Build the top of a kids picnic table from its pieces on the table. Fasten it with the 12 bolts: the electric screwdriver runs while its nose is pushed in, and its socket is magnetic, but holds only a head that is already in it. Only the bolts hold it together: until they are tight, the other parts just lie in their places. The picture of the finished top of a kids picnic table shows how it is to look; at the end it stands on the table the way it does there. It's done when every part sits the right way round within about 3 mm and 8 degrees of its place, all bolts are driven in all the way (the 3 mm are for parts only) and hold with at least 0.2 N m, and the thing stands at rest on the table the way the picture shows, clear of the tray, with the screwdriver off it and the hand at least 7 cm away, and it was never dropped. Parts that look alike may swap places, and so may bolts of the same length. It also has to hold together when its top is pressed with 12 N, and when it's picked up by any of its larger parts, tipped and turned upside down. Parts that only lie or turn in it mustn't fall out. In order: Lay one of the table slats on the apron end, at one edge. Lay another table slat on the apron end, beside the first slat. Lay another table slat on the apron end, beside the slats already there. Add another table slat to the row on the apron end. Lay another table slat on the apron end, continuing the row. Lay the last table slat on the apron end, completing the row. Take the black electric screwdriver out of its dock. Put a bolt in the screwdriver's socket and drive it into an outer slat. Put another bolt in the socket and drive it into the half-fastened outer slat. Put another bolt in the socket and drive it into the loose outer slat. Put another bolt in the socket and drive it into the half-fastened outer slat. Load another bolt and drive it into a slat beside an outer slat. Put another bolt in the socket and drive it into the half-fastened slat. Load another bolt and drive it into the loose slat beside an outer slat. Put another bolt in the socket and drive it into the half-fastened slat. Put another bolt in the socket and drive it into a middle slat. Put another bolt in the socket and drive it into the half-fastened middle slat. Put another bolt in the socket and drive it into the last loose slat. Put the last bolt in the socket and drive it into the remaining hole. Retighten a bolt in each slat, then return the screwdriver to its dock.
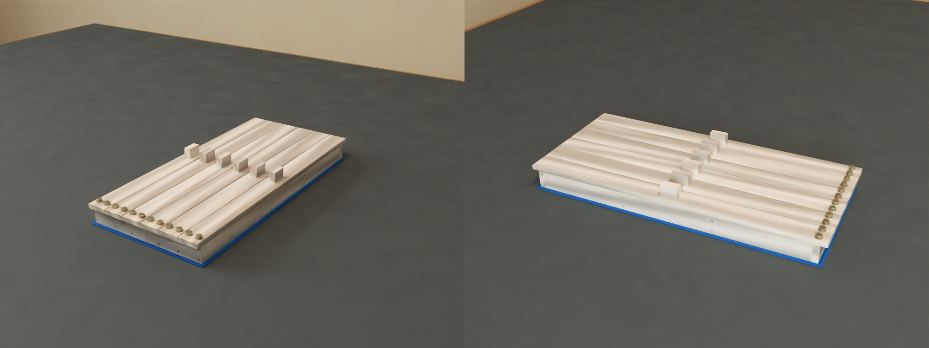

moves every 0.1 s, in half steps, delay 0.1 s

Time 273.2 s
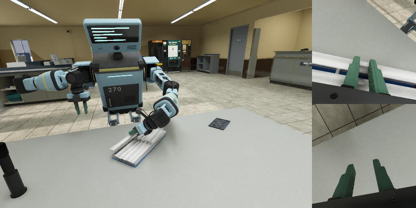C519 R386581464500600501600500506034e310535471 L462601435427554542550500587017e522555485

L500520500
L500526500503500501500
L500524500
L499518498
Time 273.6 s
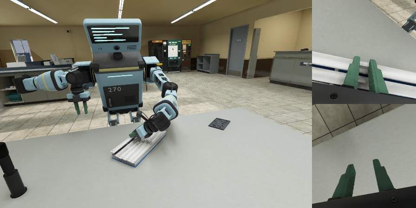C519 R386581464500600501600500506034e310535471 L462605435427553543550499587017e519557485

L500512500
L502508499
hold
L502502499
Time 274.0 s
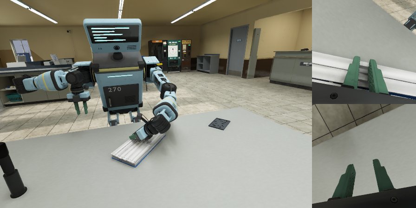C519 R386581464500600501600500506034e310535471 L462607435427553543550499587017e517559485

hold
L500502500
L500502500
hold
hold
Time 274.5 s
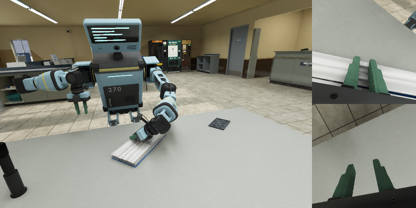C519 R386581464500600501600500506034e310535471 L462608435427553543550499587017e517559485

hold
hold
hold
hold
hold
hold
hold
hold
hold
hold
hold
hold
hold
hold
hold
L501502502
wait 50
L500502500500502500500
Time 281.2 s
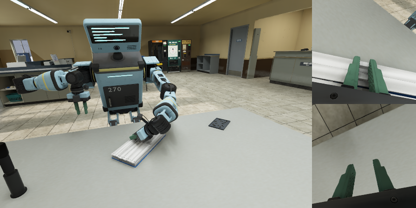C519 R386581464500600501600500506034e310535471 L462608435427553543550500587017e517559485

L502502499
L502502499500502500500
hold
hold
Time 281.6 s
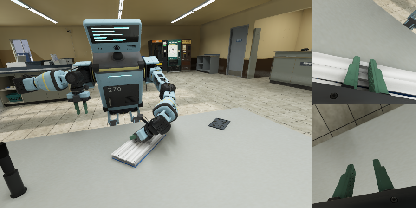C519 R386581464500600501600500506034e310535471 L462608435427553543551500586017e516559484

hold
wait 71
L500502500500500500517
hold
hold
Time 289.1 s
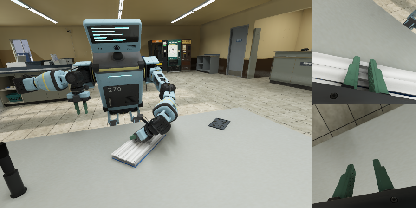C519 R386581464500600501600500506034e310535471 L462608435427553544551500586020e516559484

hold
L502498499
L503492498
L508480493
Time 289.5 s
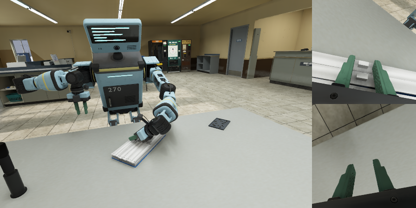C519 R386581464500600501600500506034e310535471 L463608435427553544551499586034e516559484

L513468490
L513466490
L510474494
L507484496
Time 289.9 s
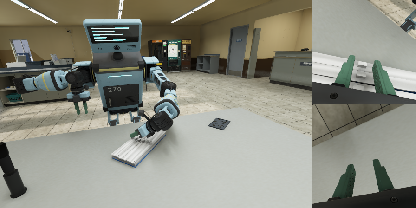C519 R386581464500600501600500506034e310535471 L465601433427553543551500586034e517556484

L503492498
hold
hold
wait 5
B507504500
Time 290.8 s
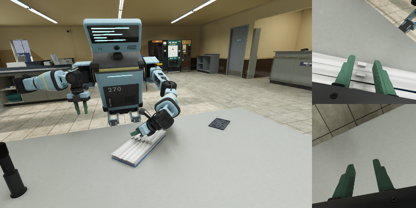C519 R386581464500600501600500506034e310535471 L466600433427553544551500586034e518555484

B520511500
B533519500
B542524500
B545525500
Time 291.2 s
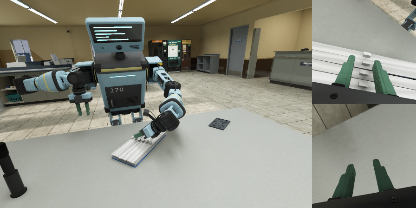C519 R394581456500600501600500506034e316535465 L473600425427553543551500586034e524555477

B542523500
B532518500
B517510500
hold
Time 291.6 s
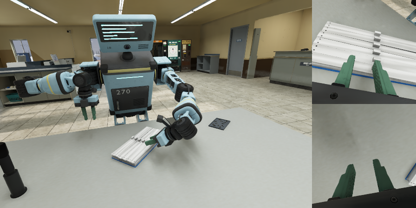C519 R408582442500600501600500506034e330535450 L487601410427553544551499586034e537555463

hold
hold
hold
hold
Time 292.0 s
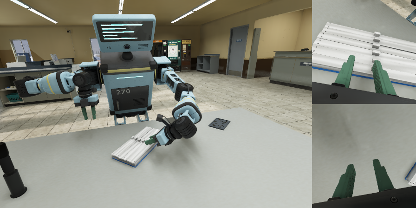C519 R407581443500600501600500506034e331535449 L486600411427553544551500586034e538555462

hold
hold
hold
hold
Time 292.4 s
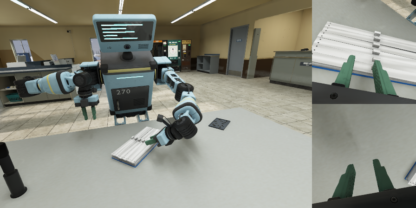C519 R407581443500600501600500506034e331535449 L486600411427553544551500586034e538555462

hold
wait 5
R500500496500502500500
R500498488500508500500
R502496478500514500500
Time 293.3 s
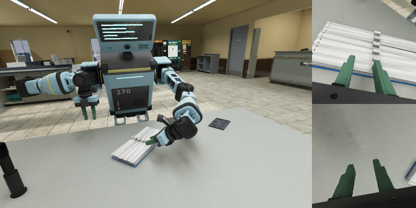C519 R407581442500600501600500505034e331535449 L486600411427553544551500586034e538555462

R503494469498520501500
R501492458497528499500
R501490449497536499500
R499488441497540499500
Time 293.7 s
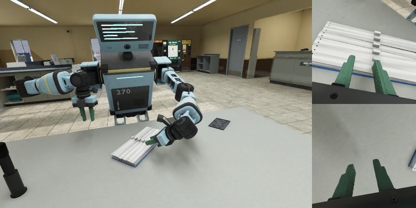C519 R408580434501600500599499487034e332535448 L486600411427553544551500586034e538555462

R497486433496546500500
R495484425496552500500e512488489
R492484420497556499500
R487482416497560499500
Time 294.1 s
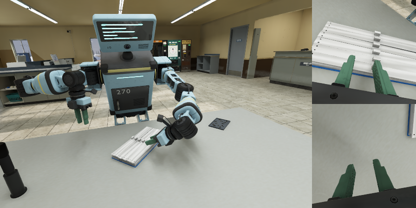C519 R407577419500600497588499453034e334534446 L486600411427553544551500586034e538555462

R483480413495564498500
R479476413495568498500
R475476415496572497500
R468476415496574497500e519484485
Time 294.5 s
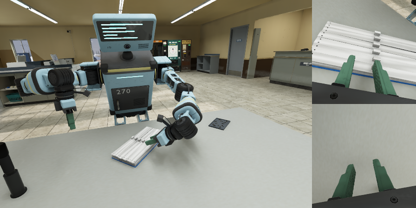C519 R403572400499600496555497416034e338532443 L486600411427553544551500586034e538554462

R465474417497574499500
R461474423498574497500
R457474428498574497500
R453474432498576497500
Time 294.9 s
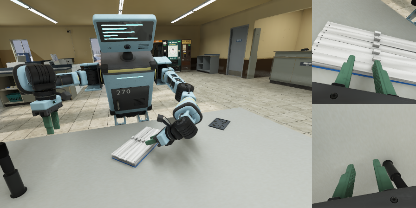C519 R395567383499600496501496400034e342529439 L486600411427553544551500586034e538555462

R454474439499574498500
R453478446499572498500
R453480453499570498500
R452480460499566498500e517480493
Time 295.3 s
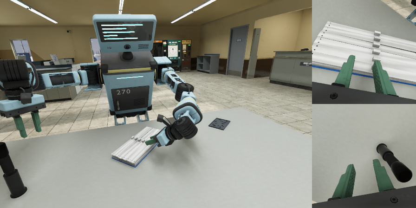C519 R385561370499600497448496415034e347527436 L486600411427553544551500586034e538555462

R454480466499562498500 Le500500500
R458484471501556497500e515484494
R460492479503552498500
R466478480499548498500
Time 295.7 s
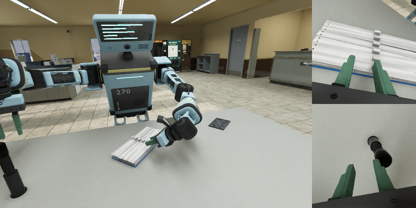C519 R375558363499600498415499447034e351524434 L486600411427553544551499586034e538555462

R468492488502542499500
R472492491502536499500
R477494492502530499500
R484496495500524500500
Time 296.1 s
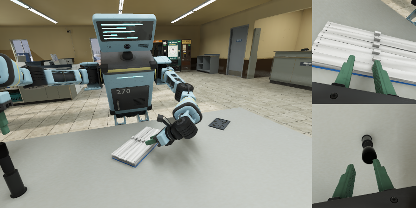C519 R369555360500600500403500475034e354521433 L486600411427553544551500586034e538555462

R489496497500516500500
R492498498500510500500
hold
hold
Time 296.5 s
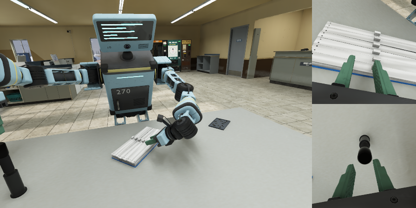C519 R366555359500600500401500486034e355520433 L486600411427553544551500586034e538555462

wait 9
R500500500500500500513
R500504500
R498512501502500499526
R498516501
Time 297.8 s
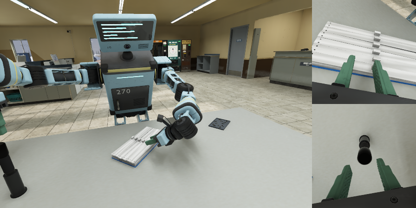C519 R366555359500600500401500485053e355521433 L486600411427553544551500586034e538555462

R500518500
hold
R500504500
hold
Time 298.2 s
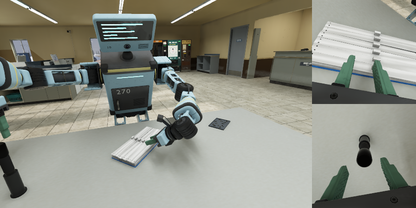C519 R366558359501600501401501486060e354522433 L486600411427553544551500586034e538555462

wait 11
R500506500
R500518500
R498538501
R498558501
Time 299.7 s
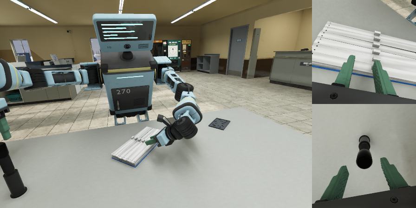C519 R366561359501600501401501486060e354523433 L486600411427553544551500586034e538555462

R498568501
R500570500
R500562500
R500550500
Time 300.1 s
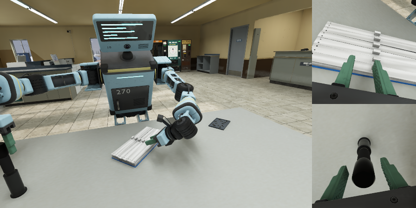C519 R366575360501600501401501486060e351530434 L486600411427553544551500586034e538555462

R500534500
R500520500
R500510500
R500508500
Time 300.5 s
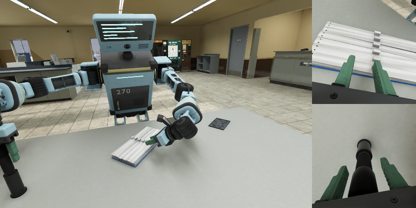C519 R366582360501600501401501486060e350533435 L486600411427553544551500586034e538555462

R500508500
R500508500
R500508500
R500508500
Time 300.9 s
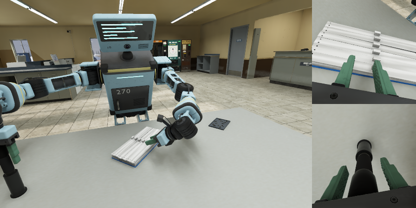C519 R366584359501600501401501486060e350534435 L486600411427553544551500586034e538555462

hold
hold
R498500501500500500460
R498500501500500500460
R500500500500500500460
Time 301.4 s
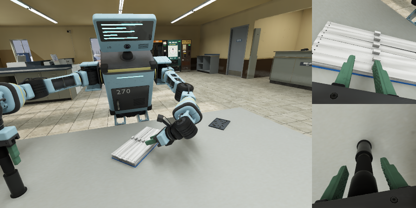C519 R366584360501600501401501486060e350535435 L486600411427553544551500586034e538555462

R502500499500500500460
R500500500500500500466
R500500500
hold
hold
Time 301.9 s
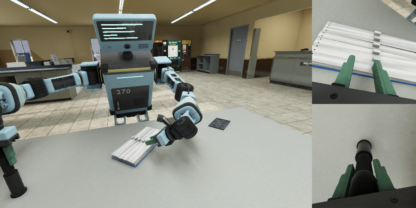C519 R366584360501600501401501486034e350535435 L486600411427553544551500586034e538555462

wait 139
L500500500500500500503
R500494500 L501500502498500497500
R498484501 L502502503496500493493
R498466501 L507504508492500486500
R503450501 L511504512487500477495
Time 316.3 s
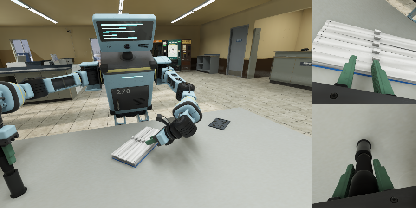C519 R366583360501600501401501486034e350534435 L487600412429557542551499586029e540554462

R504442500 L515504514483500473500
R502440499 L516506516482500471495
R500442500 L516506516482500471500
R500440500 L515506514482500471496
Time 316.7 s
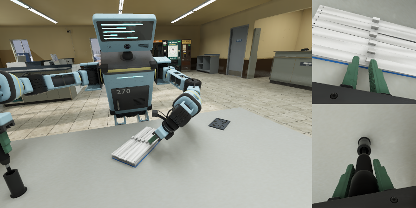C519 R366570360501600501401501486034e351529434 L490602415443575534551500586019e550549466

R500438500 L515504514482500471500
R498436501 L515504514483500470495
R499446503 L515504514483500470500
R500462500 L517502513481500470500
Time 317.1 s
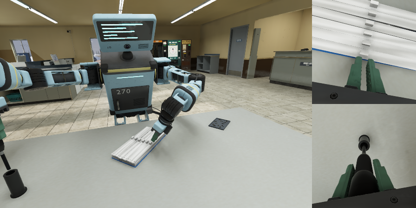C519 R366557360501600501401501486034e353523433 L493603418461589523551500586010e557543468

R502480499 L517502513481500470500
R500490500 L517502513483500470490
L515508514483500470500
L515514514482500471500
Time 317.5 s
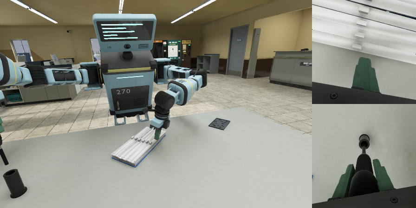C519 R366554360501600501401501485034e355520433 L496603421482598510551500586000e560536469

L514524513485500477500
L509532508490500483500
L505532504494500490500e489500492
L501526502
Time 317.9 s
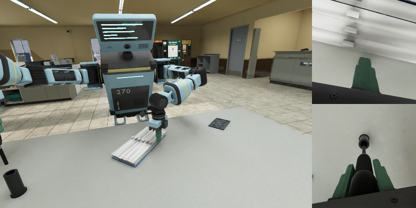C519 R366554360501600501401501486034e355520433 L499609423498600500551501586000e559534469

L501516502499500498500
L501508502
hold
hold
